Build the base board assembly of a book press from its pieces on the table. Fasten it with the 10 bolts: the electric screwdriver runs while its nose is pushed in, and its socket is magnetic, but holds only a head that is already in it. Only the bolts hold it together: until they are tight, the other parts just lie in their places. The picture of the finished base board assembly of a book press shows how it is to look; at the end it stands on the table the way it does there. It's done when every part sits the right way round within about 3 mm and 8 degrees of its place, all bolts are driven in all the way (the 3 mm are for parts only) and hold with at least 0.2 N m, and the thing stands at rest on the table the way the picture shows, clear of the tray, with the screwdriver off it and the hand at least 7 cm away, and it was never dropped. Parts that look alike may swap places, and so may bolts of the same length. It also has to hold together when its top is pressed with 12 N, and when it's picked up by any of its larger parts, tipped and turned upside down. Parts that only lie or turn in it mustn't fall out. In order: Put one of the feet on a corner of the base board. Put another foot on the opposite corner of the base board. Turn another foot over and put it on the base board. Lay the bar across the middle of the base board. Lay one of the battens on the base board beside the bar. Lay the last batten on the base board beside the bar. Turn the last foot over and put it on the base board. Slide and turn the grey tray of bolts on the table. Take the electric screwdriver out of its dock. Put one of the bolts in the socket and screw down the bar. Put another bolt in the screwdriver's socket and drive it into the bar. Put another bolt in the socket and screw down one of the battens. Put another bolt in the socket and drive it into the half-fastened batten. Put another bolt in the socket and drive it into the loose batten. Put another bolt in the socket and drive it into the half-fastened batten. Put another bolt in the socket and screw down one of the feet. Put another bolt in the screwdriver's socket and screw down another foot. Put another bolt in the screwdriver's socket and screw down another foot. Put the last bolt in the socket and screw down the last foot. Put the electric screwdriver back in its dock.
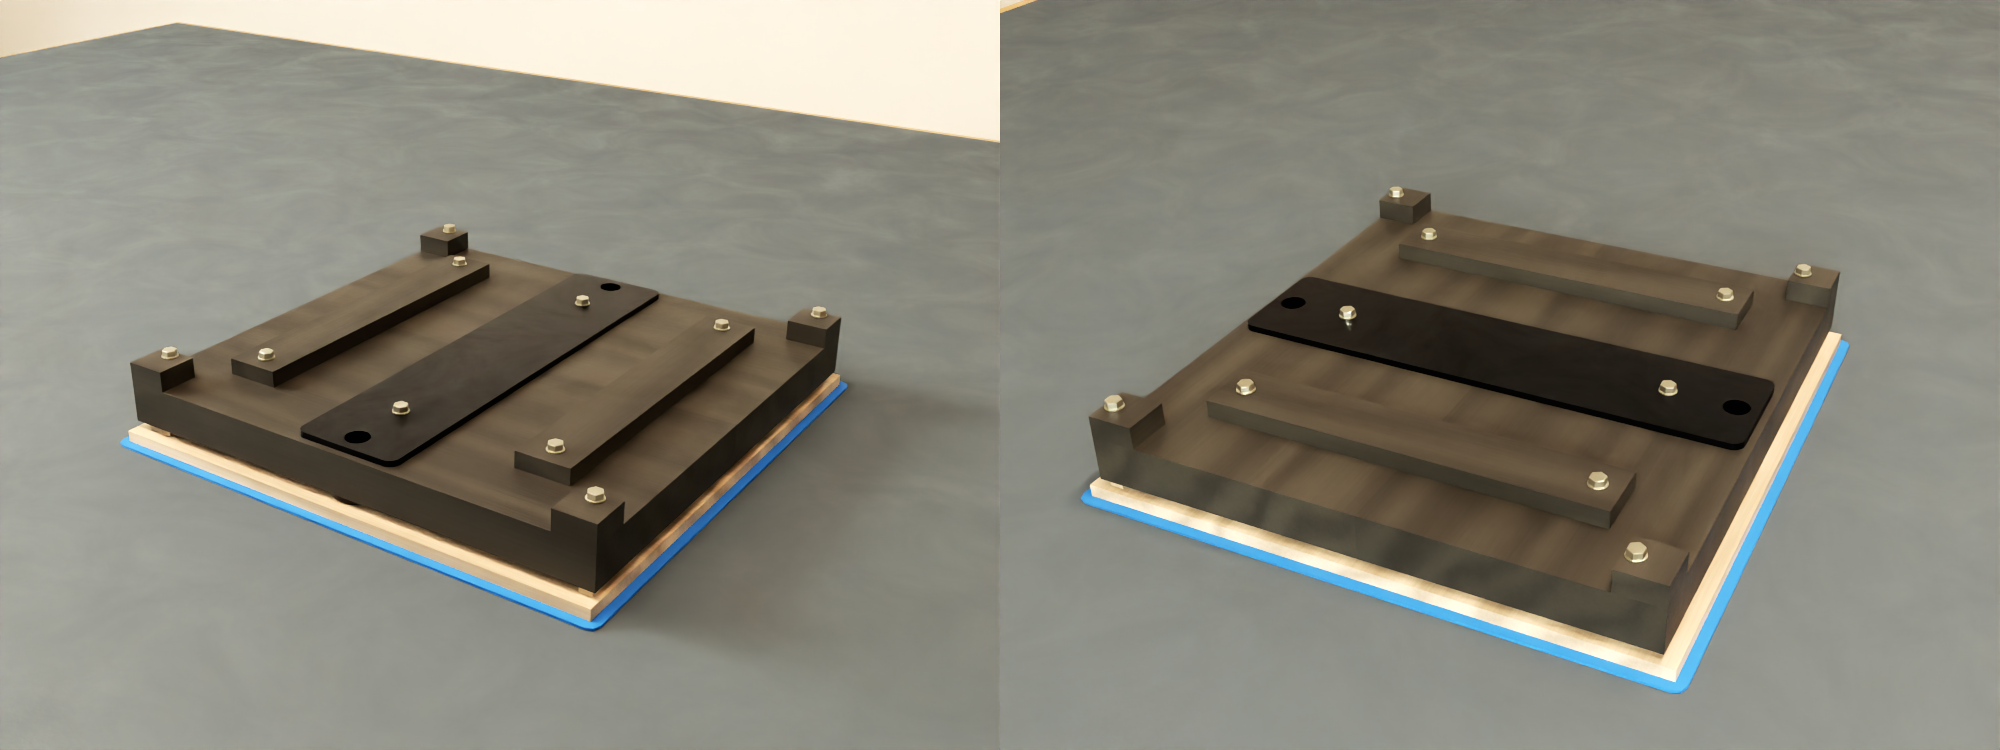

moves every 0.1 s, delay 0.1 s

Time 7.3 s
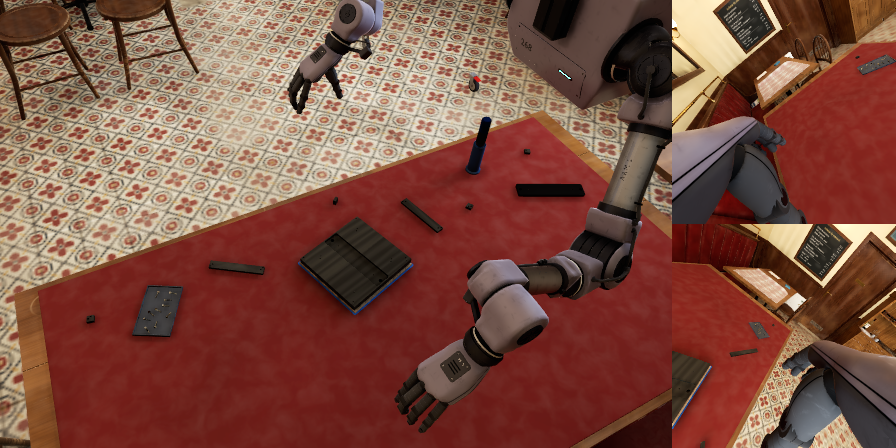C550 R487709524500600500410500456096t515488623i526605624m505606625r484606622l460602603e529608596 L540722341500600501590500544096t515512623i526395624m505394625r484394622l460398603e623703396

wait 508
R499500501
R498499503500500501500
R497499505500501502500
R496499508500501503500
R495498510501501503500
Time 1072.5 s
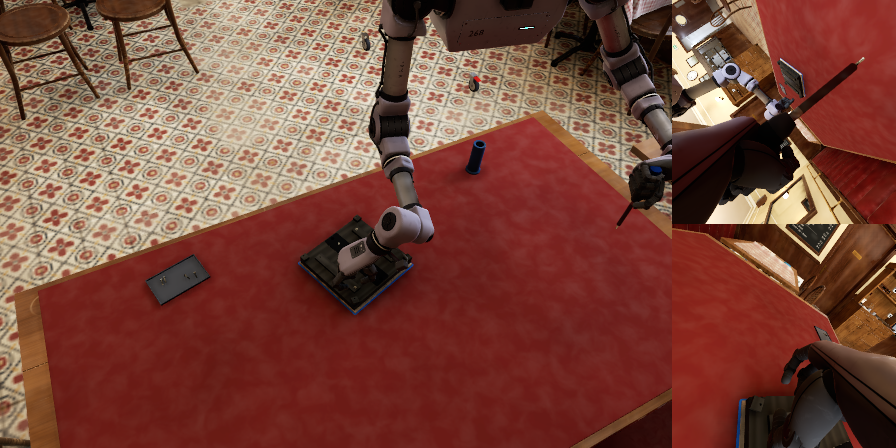C550 R510782432501600499402500481018t515523609i523570610m505543574r489540566l473538560e534726520 L675725449467508406593485467000t535436603i521461566m505462567r489467562l474469559e696711562

Li499494492m502492489r501492493l499490489
Li499494492m502492489r501492492l499490489
Li499494492m502492489r501492492l499490488
Li499494492m502492489r501492492l499490488
Li499494493m502492489r501492492l499490489
Li499494493m502492489r501492492l499490489
Li499494493m502492489r501492492l499490489
Li499494492m502492489r501492493l499490489
Li499494492m502492489r501491493l499490489
Li499494492m502492489r501491493l499490489
Li499494492m502492489r501492492l499490489
Li499494492m502492489r501492492l499490489
Li499494493m502492489r501492492l499490489
Li499494493m502492489r501492492l499490489
Li499494493m502492489r501492492l499490489
Li499494492m502492489r501492492l499490489
Li499494492m502492489r501492492l499490489
Li499494492m502492489r501492493l499490489
Li499494493m502492489r501491493l499490489
Li499494493m502492489r501491493l499490489
Li499494492m502492489r501492492l499490489
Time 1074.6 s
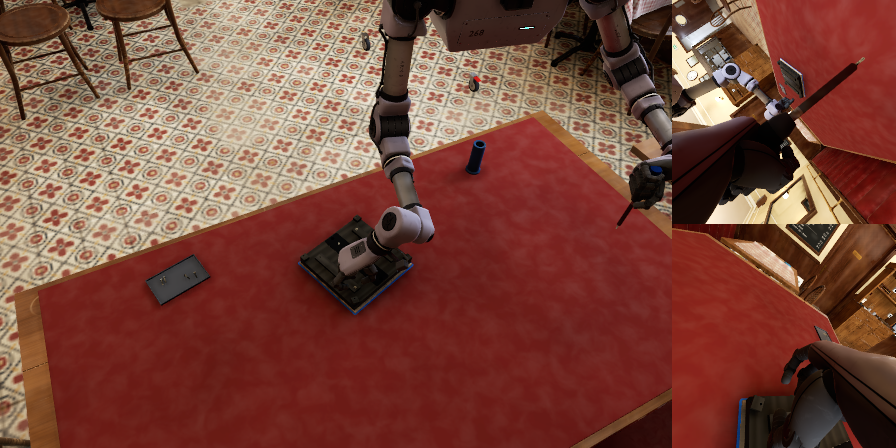C550 R510782432501600499402500481018t515523609i523570610m505543574r489540566l473538560e534726520 L676725449467508406593485467000t535436603i521461566m505462567r489467563l474469559e696711562

Li499494492m502492489r501492492l499490489
Li499494492m502492489r501492492l499490489
Li499494492m502492489r501492492l499490489
Li499494493m502492489r501492492l499490489
Li499494493m502492489r501492492l499490489
Li499494492m502492489r501492492l499490489
Li499494492m502492489r501492492l499490489
Li499494492m502492489r501492493l499490489
Li499494493m502492489r501491493l499490489
Li499494493m502492489r501491493l499490489
Li499494492m502492489r501492492l499490489
Li499494492m502492489r501492492l499490489
Li499494492m502492489r501492492l499490489
Li499494493m502492489r501492492l499490489
Li499494493m502492489r501492492l499490489
Li499494492m502492489r501492492l499490489
Li499494492m502492489r501492492l499490489
Li499494492m502492489r501492492l499490489
Li499494493m502492489r501492493l499490489
Li499494493m502492489r501491493l499490489
Li499494493m502492489r501491493l499490489
Li499494492m502492489r501492492l499490489
Li499494492m502492489r501492492l499490489
Li499494492m502492489r501492492l499490489
Li499494492m502492489r501492492l499490489
Li499494492m502492489r501492492l499490489
Li499494493m502492489r501492492l499490489
Li499494493m502492489r501492492l499490489
Li499494493m502492489r501492492l499490489
Li499494492m502492489r501492493l499490489
Li499494492m502492489r501492493l499490489
Li499494492m502492489r501492493l499490488
Li499494492m502492489r501492492l499490488
Li499494493m502492489r501492492l499490489
Li499494493m502492489r501492492l499490489
Li499494493m502492489r501492493l499490489
Li499494492m502492489r501492493l499490489
Li499494492m502492489r501492493l499490489
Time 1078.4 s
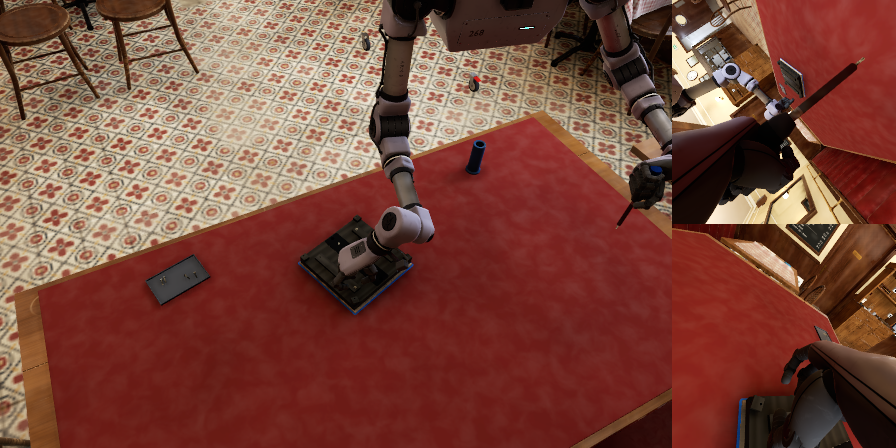C550 R510782432501600499402500481018t515523609i523570610m505543574r489540566l473538560e534726520 L676725449467508406593485467000t535436603i521461566m505462567r489467563l474469559e696711562

Li499494492m502492489r501492492l499490489
Li499494493m502492489r501492492l499490489
Li499494493m502492489r501492492l499490489
Li499494493m502492489r501492493l499490489
Li499494492m502492489r501492493l499490489
Li499494492m502492489r501492493l499490489
Li499494492m502492489r501492492l499490489
Li499494493m502492489r501492492l499490489
Li499494493m502492489r501492492l499490489
Li499494493m502492489r501492492l499490489
Li499494492m502492489r501492493l499490489
Li499494492m502492489r501491493l499490489
Li499494492m502492489r501491493l499490489
Li499494493m502492489r501492492l499490489
Li499494493m502492489r501492492l499490489
Li499494492m502492489r501492492l499490489
Li499494492m502492489r501492492l499490489
Li499494492m502492489r501492492l499490489
Li499494493m502492489r501492492l499490489
Li499494493m502492489r501492492l499490489
Li499494493m502492489r501492493l499490489
Li499494492m502492489r501491493l499490489
Li499494492m502492489r501491493l499490489
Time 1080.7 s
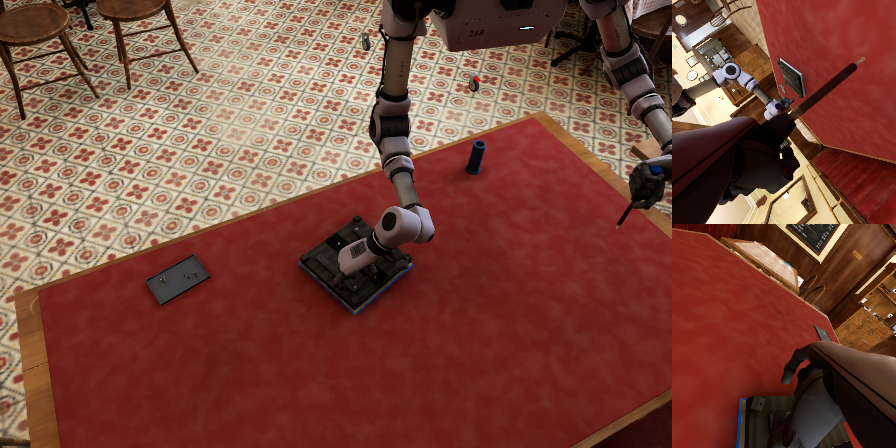C550 R510782432501600499402500481018t515523609i523570610m505543574r489540566l473538560e534726520 L676725449467508406593485467000t535436603i521461566m505462567r489467562l474469559e696711562

Li499494492m502492489r501492492l499490489
Li499494492m502492489r501492492l499490489
Li499494493m502492489r501492492l499490489
Li499494493m502492489r501492492l499490489
R500502499 Li499494493m502492489r501492492l499490489
R500507498 Li499494492m502492489r501492492l499490489
